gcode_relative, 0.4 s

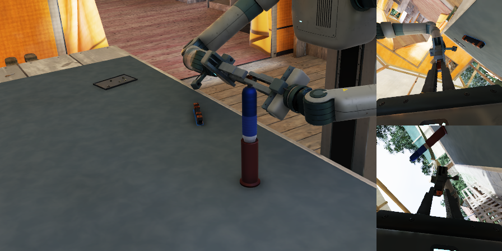R 524 144 148, 5 100 6, -71 7 -70, 29. L 528 169 153, 0 -100 0, 71 0 -71, 11. Base. Camera 1254 1118 573, -43 -80 -42, -86 50 -6

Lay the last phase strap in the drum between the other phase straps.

T1 G91 G1 X0.0 Y0.0 Z0.0 A0.0 B0.0 C0.0 S13.5
T2 G91 G1 X0.0 Y0.0 Z0.0 A0.0 B0.0 C0.0 S9.4
